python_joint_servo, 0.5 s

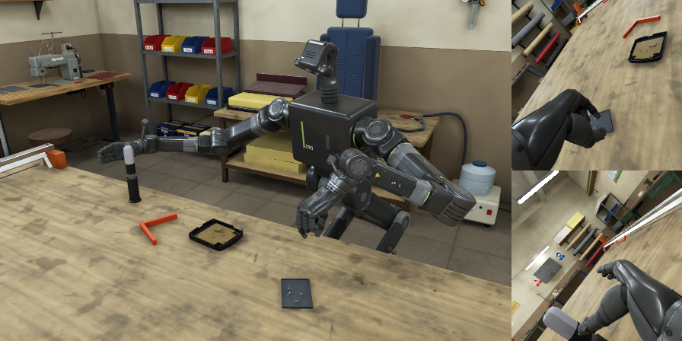R joints 40 53 6 47 133 -52 -2, 612 -576 170, 59 81 4, 80 -59 9, 96, tips 15 -13 123, 21 106 124, 4 106 125, -12 106 121, -28 104 102. L joints 53 65 -25 119 75 -80 12, 471 286 136, 0 0 -100, -88 48 0, 10, tips 15 -29 125, 15 -65 125, 7 -44 74, -10 -40 66, -21 -39 60. Torso joints 182. Base. Camera 1239 922 734, -62 -69 -39, -74 67 -2
right.servo_j([0.701, 0.919, 0.098, 0.827, 2.313, -0.910, -0.033])
right.gripper.move(0.096)
right.move_thumb(0.015, -0.013, 0.123)
right.move_index(0.021, 0.106, 0.124)
right.move_middle(0.004, 0.106, 0.125)
right.move_ring(-0.012, 0.106, 0.121)
right.move_little(-0.028, 0.104, 0.102)
left.servo_j([0.917, 1.140, -0.444, 2.076, 1.314, -1.392, 0.211])
left.gripper.move(0.010)
left.move_thumb(0.015, -0.029, 0.125)
left.move_index(0.015, -0.065, 0.125)
left.move_middle(0.007, -0.044, 0.074)
left.move_ring(-0.010, -0.040, 0.066)
left.move_little(-0.021, -0.039, 0.060)
torso.move(0.182)
base.move(0.000, 0.000, 0.000)

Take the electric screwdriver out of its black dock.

right.servo_j([0.473, 0.917, 0.111, 1.262, 2.272, -0.609, 0.157])
right.move_ring(-0.012, 0.107, 0.121)
right.move_little(-0.028, 0.105, 0.102)
left.servo_j([0.919, 1.139, -0.444, 2.075, 1.314, -1.394, 0.211])
left.move_thumb(0.015, -0.029, 0.124)
left.move_index(0.015, -0.065, 0.126)
left.move_middle(0.006, -0.043, 0.074)
left.move_little(-0.021, -0.039, 0.059)
